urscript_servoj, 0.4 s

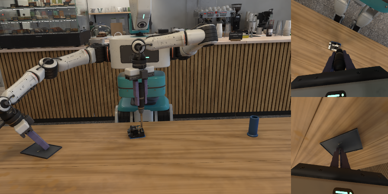R joints 85 42 -115 30 -48 96 38, 492 -418 20, -29 41 -87, -81 -59 -1, 6. L joints 110 16 -98 108 108 -83 124, 357 9 166, 0 0 -100, -56 83 0, 31. Torso joints 291. Base. Camera 1406 72 552, -94 -4 -33, -3 100 -4
servoj([1.4829, 0.7307, -2.0103, 0.5316, -0.8295, 1.6768, 0.6590]) # right
rq_move(243) # right
servoj([1.9227, 0.2789, -1.7049, 1.8826, 1.8861, -1.4407, 2.1568]) # left
rq_move(194) # left
set_torso([0.291])
set_base([0.000, 0.000, 0.0000])

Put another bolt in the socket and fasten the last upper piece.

servoj([1.4847, 0.7280, -2.0131, 0.5342, -0.8348, 1.6734, 0.6654]) # right
rq_move(233) # right
servoj([1.9236, 0.2792, -1.7034, 1.8823, 1.8877, -1.4419, 2.1567]) # left
rq_move(214) # left
set_base([0.000, 0.000, -0.0002])
